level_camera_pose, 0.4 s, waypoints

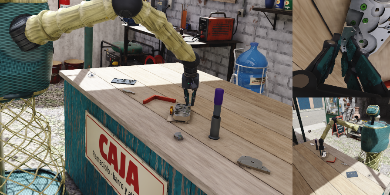R 252 579 1826, 10 95 28, -98 5 18, 13. Base. Camera 643, 2 30 95, 100 -6 0
R563645706510595528402505518013 B500500500

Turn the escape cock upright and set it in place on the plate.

R563646706510595528402505518000
